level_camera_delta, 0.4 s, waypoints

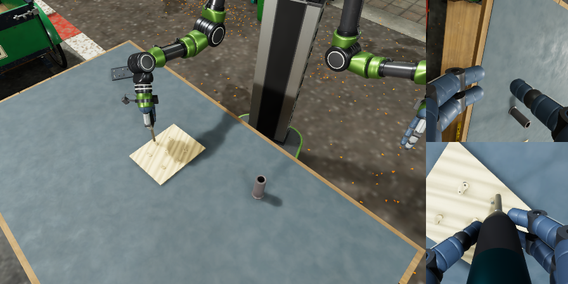R -246 860 789, 0 100 -2, -6 2 100, 21, tips 0 -20 145, 12 19 146, -12 17 146. L 612 735 584, -31 84 -45, -50 -55 -67, 26, tips 0 22 146, 12 -21 147, -12 -21 147. Base. Camera 992, 0 78 63, 100 0 0

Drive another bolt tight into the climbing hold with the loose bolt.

R500506501501500500485t500521492i500482493m500482491 L500500500500500500501t500500500i500501500m500500500 B500500500
